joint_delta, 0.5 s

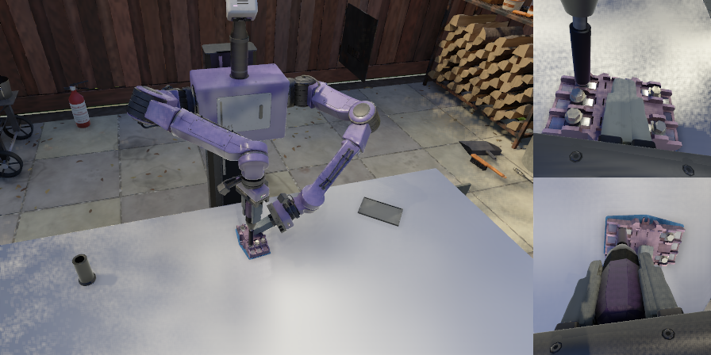R joints 121 21 59 86 -32 -91 -32, 535 -81 166, 0 0 -100, -93 -37 0, 34. L joints 98 29 52 96 32 -27 64, 493 -60 50, 4 -91 -41, -100 -5 0, 0. Torso joints 650. Base. Camera 1320 -309 958, -74 25 -62, 29 96 4

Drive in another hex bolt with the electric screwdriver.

R493496498493499502496466 L500499500498500498501500 B500500500
